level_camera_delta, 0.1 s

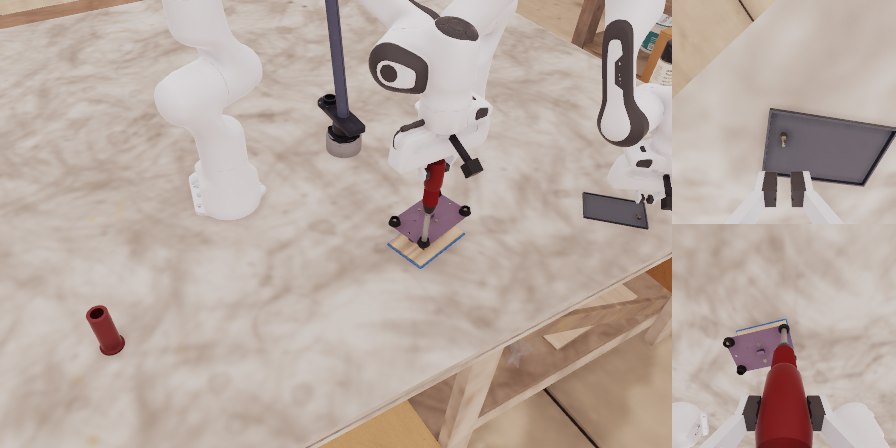R 189 668 834, 0 100 0, -87 0 -49, 37. L 737 883 991, 0 100 0, -99 0 12, 11. Camera 1705, 0 70 72, 100 0 0

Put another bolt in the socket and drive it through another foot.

R499505501500500500490
